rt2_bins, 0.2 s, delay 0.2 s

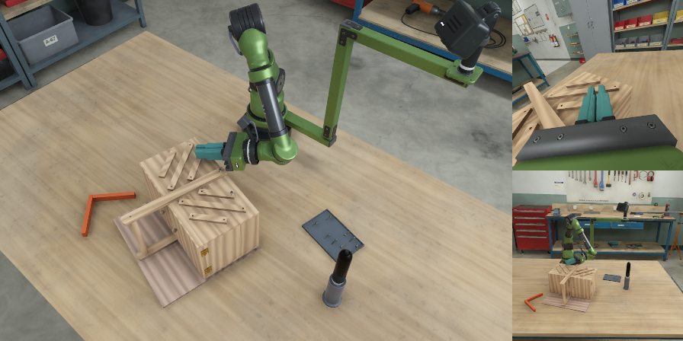R 328 37 956, 49 -85 -18, -87 -50 0, 6. Camera 813 622 1745, -50 -41 -76, -63 77 0

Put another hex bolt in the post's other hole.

0 128 128 128 128 128 128 198
